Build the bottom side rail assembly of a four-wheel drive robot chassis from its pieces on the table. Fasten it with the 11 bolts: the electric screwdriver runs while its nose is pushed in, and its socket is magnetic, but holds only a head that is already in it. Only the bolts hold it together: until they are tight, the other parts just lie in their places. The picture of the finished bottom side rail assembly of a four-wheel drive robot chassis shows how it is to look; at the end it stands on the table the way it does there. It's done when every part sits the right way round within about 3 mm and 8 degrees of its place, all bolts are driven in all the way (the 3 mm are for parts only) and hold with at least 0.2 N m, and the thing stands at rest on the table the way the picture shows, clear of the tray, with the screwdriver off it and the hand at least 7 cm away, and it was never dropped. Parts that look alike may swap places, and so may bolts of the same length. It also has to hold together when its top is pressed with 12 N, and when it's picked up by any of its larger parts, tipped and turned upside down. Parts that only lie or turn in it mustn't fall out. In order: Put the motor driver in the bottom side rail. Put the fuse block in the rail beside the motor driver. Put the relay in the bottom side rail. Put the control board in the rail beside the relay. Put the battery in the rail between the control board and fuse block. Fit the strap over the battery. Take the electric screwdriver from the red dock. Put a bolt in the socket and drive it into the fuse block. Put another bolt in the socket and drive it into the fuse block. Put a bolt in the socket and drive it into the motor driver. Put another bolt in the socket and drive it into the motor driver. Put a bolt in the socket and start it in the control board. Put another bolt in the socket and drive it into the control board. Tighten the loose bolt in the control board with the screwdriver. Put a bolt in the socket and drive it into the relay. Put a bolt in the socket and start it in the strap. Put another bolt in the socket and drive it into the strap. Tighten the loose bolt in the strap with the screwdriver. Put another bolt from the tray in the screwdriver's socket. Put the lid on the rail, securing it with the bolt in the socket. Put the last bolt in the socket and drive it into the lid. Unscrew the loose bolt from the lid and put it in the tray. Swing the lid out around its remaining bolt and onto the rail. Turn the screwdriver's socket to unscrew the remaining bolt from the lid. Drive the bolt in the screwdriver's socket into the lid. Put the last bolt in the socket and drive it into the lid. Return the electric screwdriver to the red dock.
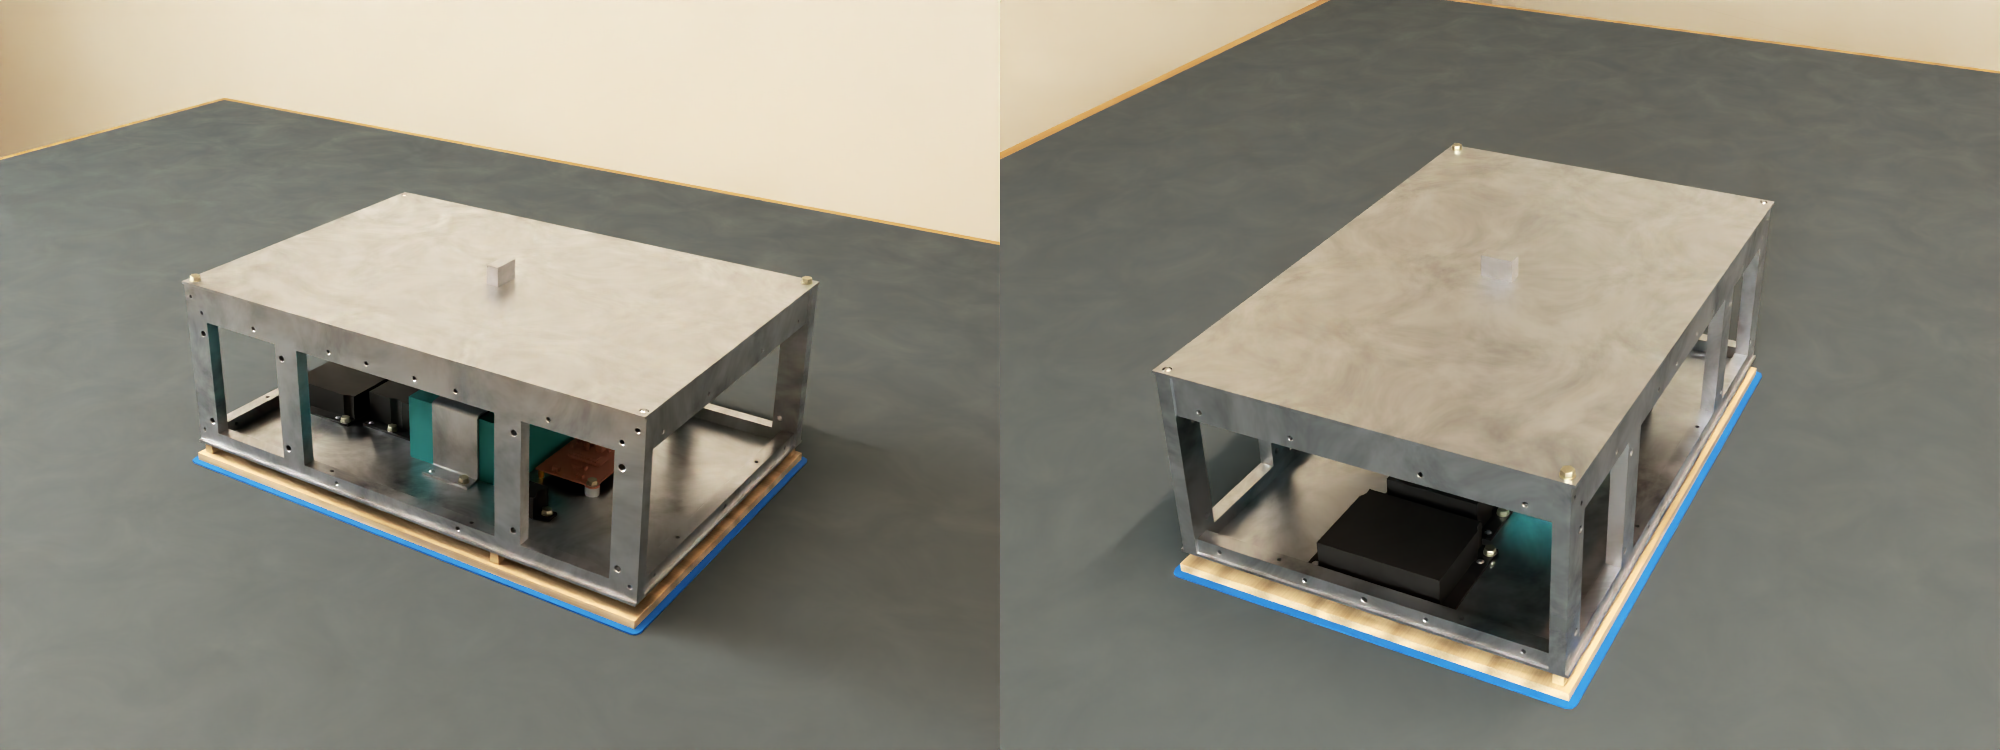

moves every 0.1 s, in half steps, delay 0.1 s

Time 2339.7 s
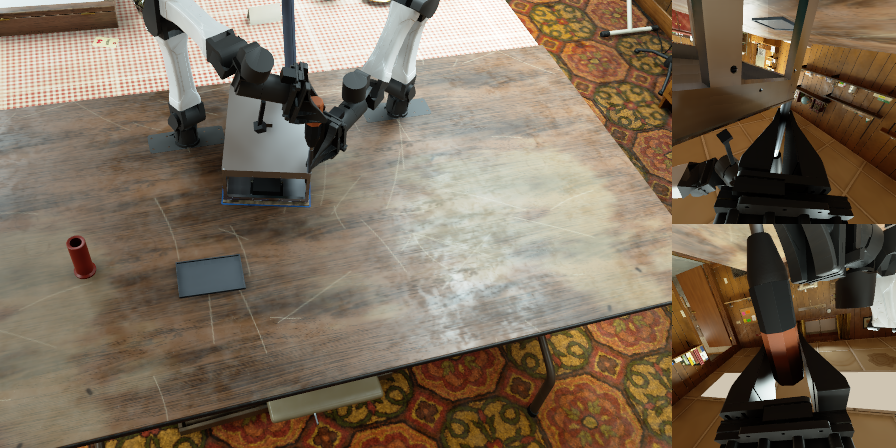C551 R515752527597524508492499600035 L512794528445508417584501445011

hold
hold
hold
hold
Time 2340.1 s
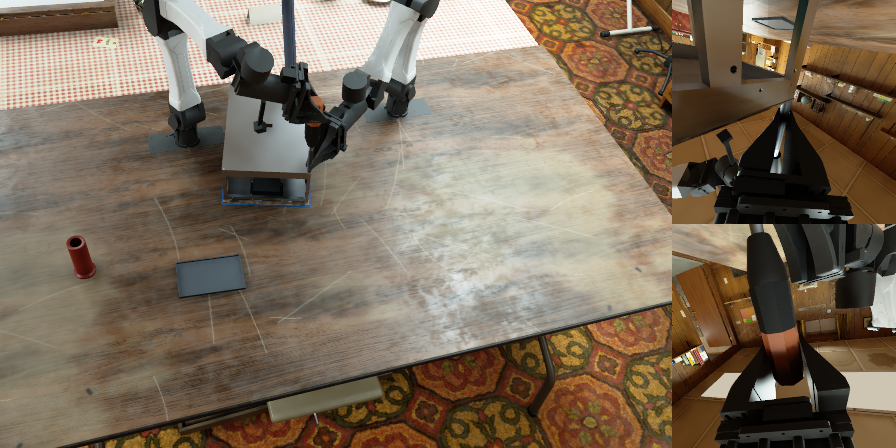C551 R515752527597524508492499600035 L512794528445508417584501445011

hold
hold
hold
hold
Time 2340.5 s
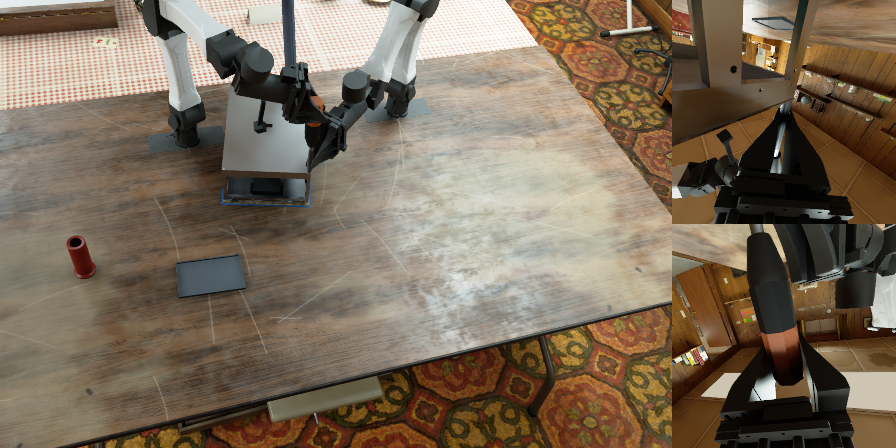C551 R515752527597524508492499600035 L512794528445508417584501445011

hold
hold
hold
hold
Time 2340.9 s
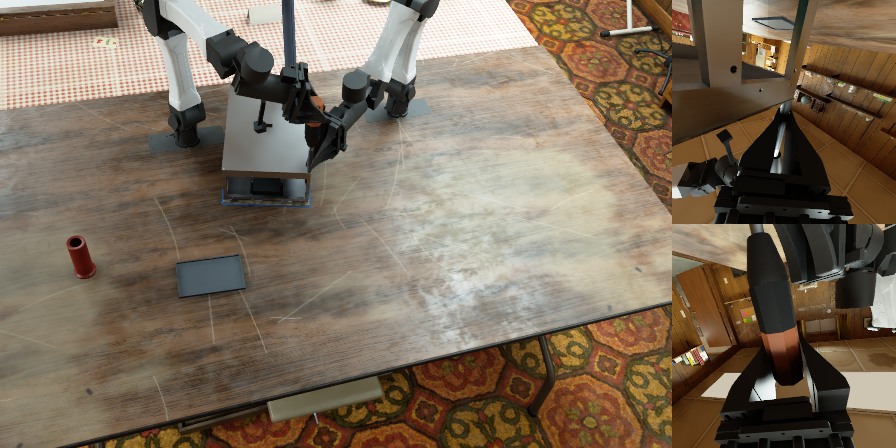C551 R515752527597524508492499600035 L512794528445508417584501445011

hold
R504478496493502492500
R504482493494512495500
R503484490494524495500
